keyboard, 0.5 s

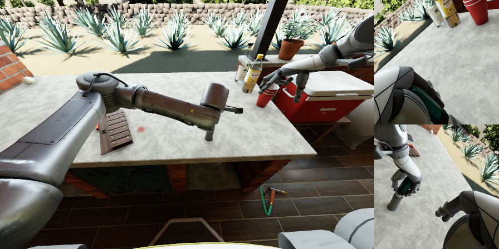R 355 271 419, 0 100 0, -79 0 61, 104, tips 9 -10 133, 26 112 135, 7 112 136, -11 43 71. L 123 424 428, 1 100 -1, -20 0 -98, 27, tips 15 -28 133, 25 -70 135, 7 -73 135, -11 -69 131. Base. Camera 551, 0 72 69, 100 0 0

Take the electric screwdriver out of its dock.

R> x1 L> x16 thumb 1 -6 -2 index -1 7 -3 middle 0 6 -2 ring 0 2 0
